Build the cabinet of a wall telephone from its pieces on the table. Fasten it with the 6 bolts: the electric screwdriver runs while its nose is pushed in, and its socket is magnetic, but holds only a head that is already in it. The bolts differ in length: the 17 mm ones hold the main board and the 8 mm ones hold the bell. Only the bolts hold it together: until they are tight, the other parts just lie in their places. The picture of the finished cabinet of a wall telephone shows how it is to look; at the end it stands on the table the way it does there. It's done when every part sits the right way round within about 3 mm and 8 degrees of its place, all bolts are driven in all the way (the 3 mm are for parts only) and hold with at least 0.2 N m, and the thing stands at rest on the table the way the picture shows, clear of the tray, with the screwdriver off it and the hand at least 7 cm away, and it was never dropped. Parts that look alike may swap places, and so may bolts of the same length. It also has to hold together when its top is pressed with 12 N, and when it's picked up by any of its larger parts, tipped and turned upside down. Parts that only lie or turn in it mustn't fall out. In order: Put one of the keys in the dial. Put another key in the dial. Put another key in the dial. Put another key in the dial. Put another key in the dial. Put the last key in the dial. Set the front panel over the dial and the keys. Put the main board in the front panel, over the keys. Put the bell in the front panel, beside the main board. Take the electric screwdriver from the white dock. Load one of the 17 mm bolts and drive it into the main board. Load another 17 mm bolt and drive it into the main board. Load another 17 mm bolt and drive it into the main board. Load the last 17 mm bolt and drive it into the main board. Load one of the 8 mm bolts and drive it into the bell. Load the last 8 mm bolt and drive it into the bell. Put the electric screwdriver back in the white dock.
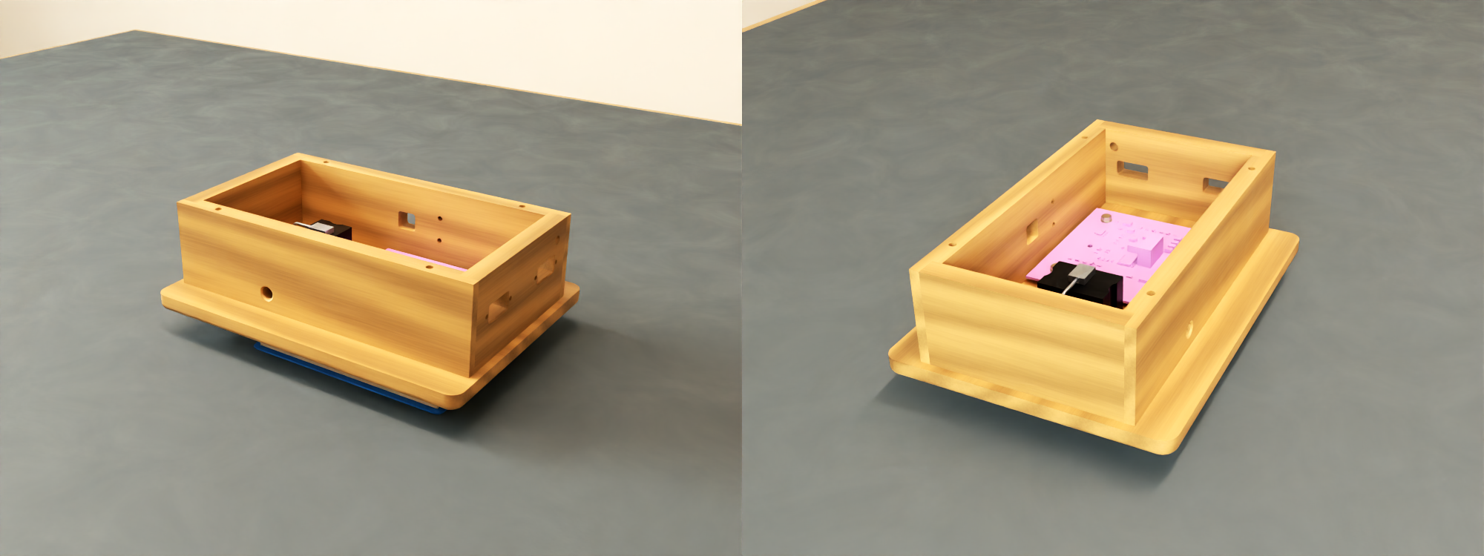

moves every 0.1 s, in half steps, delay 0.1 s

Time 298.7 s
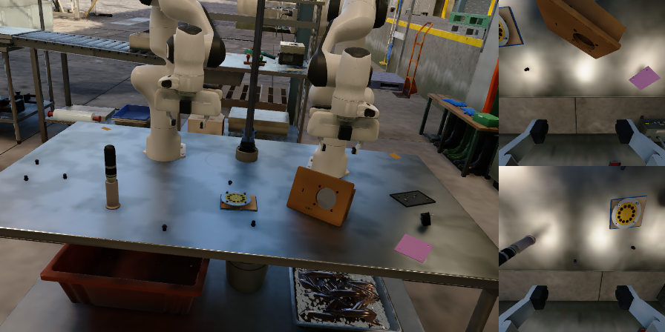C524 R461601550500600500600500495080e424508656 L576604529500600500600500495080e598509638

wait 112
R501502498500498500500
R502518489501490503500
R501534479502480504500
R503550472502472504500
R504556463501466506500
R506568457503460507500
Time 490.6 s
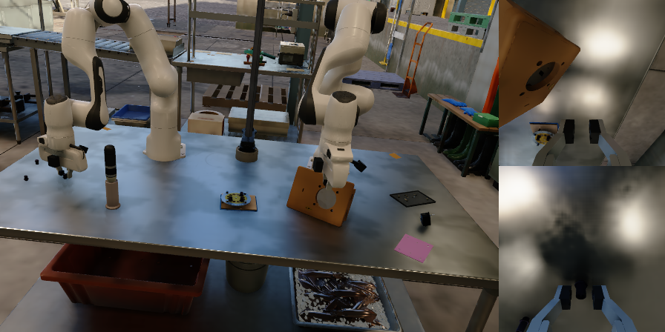C524 R344671585500600500591500458024e371527642 L575634531500600501506501400017e594513623

L551476470500514500500
L530486481501510498500
L511494493
hold
hold
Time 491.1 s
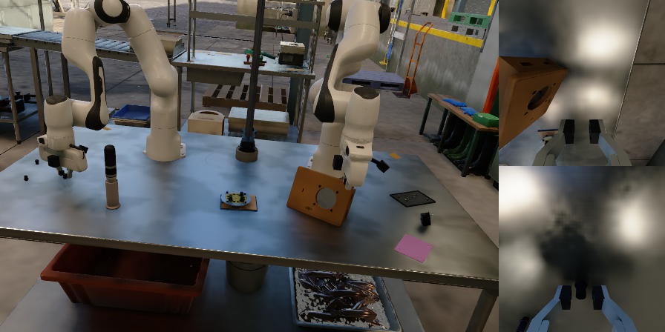C524 R344671585500600500591500458024e371527642 L586629524500600501494501400017e596513622

hold
hold
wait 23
R500500500500500500476
hold
hold
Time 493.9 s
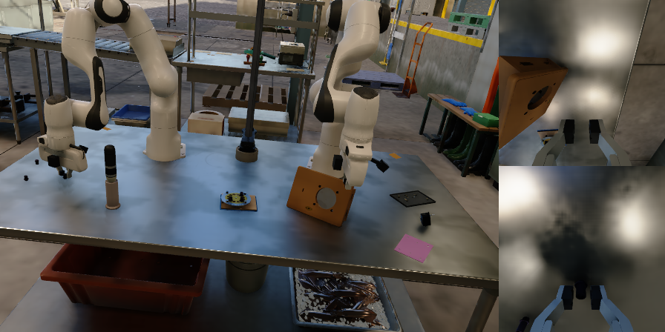C524 R344671585500600500591500458013e371527642 L586629524500600501495501400017e596513622

hold
hold
hold
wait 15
R498490499
R499476497
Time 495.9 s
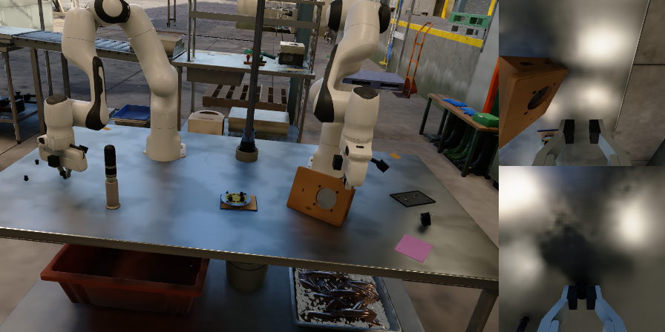C524 R344671585500600500591500458010e371527642 L586629524501600501495501400017e596513622

R500464496
R502458492
R505452480500496500500e533476515
R508448468503494499500
R514446450503492499500
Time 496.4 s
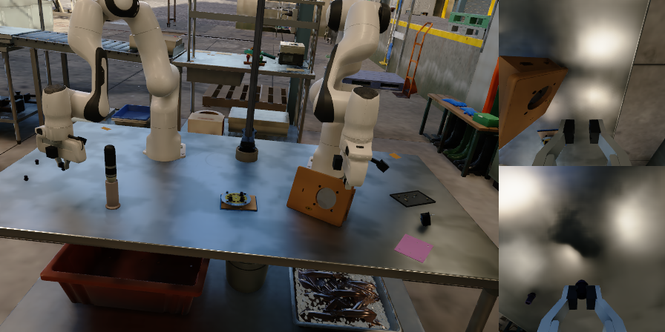C524 R345660581500600500591500460010e378522645 L586629524500600501495501400017e596513622

R517446435500490500500
R521450421500488500500
R526452413500486500500
R528454409500484500500e499504483
R528458409500484500500
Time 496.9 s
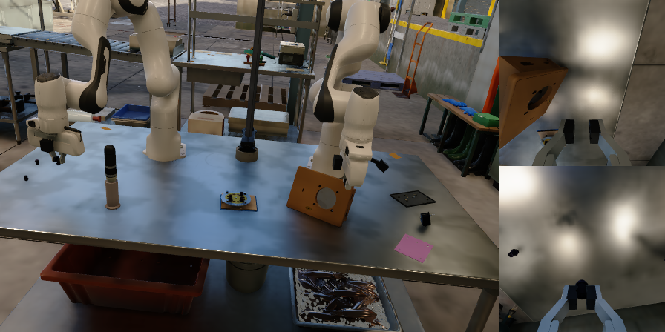C524 R351646562500600501595501470010e385518642 L586629524501600501495501400017e596513622

R530464410498486499500
R535468409498486499500
R538470408500484500500
R542468406500484500500
R547468409499484502500e485522463
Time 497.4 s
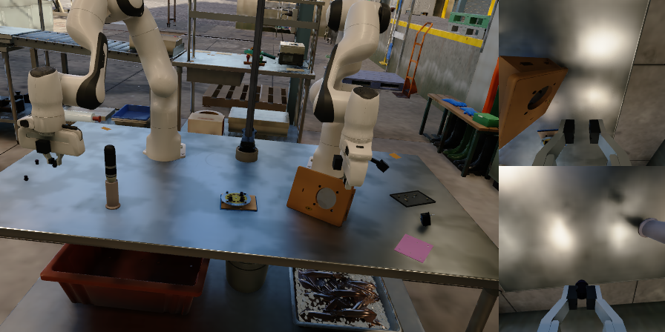C524 R360636537500600501599500484010e382522635 L586629524501600501495501400017e596513622

R554472413497484501500
R561476416498484499500
R568480417500482500500
R573482423500482500500
R575484429500482500500
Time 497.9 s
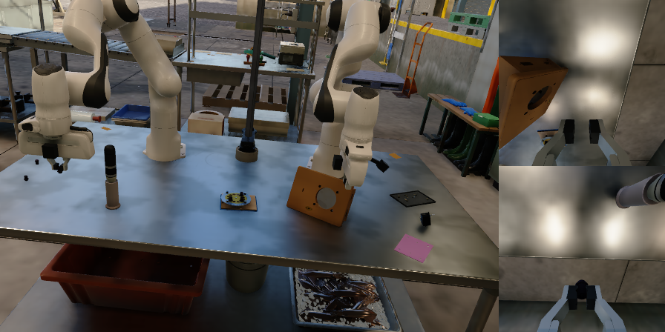C524 R376629513500600501600500500010e380528623 L586629524501600501495501400017e596513622

R576486434499482502500
R580492439499482502500e509528454
R587492446497480501500
R591496455498480499500
R598496467500480500500
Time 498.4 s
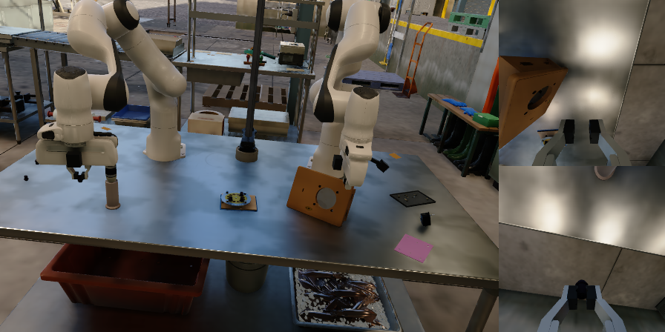C524 R398626497499600500598501518010e383535610 L586629524501600501495501400017e596513622

R601502478500480500500
R603502489500480500500e523510474
R602502499500480500500
R600500510500480500500
R599500519498480499500
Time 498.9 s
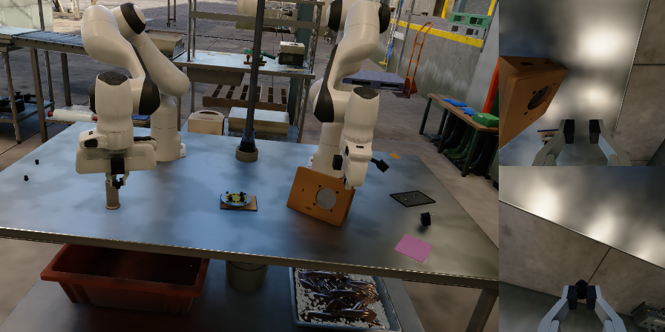C524 R425627493499600500593501536010e390539602 L586629524501600501495501400017e596513622

R597506529498480499500
R596512543501480498500e517492499
R592512552500480500500
R586514558500480500500
R582516565501480498500
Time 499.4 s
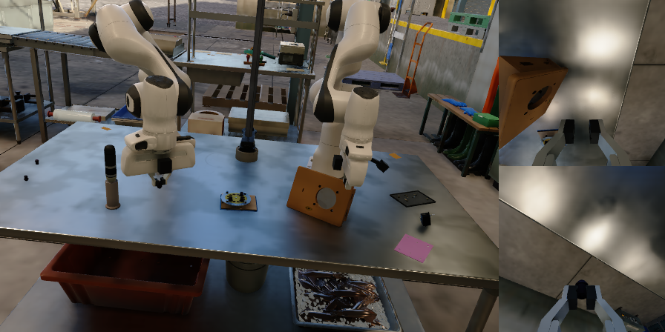C524 R451629504499600499585501553010e397536602 L586629524500600501495501400017e596513622

R575520570501482498500e509488508
R568524573500482500500
R564530575500482500500
R560532577501482498500
R558530581503484499500e511492505
